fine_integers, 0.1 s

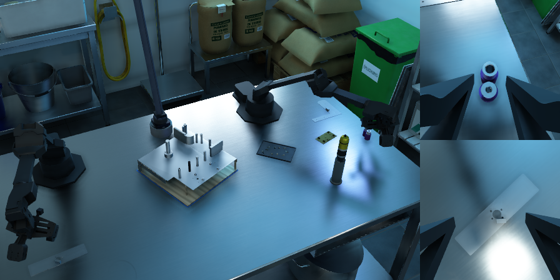R 510 -577 129, -29 22 -93, 60 80 1, 66. L 451 787 75, -61 21 -77, 32 95 0, 30. Camera 1635 -504 1308, -71 32 -63, 42 91 -1
51040,-57717,12944,-8728,-26393,-1748,6600,45118,78713,7459,-4023,-24174,-1479,2988

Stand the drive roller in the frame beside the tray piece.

51040,-57718,12919,-8724,-26379,-1750,6575,45070,78719,6943,-4111,-24151,-1449,3017
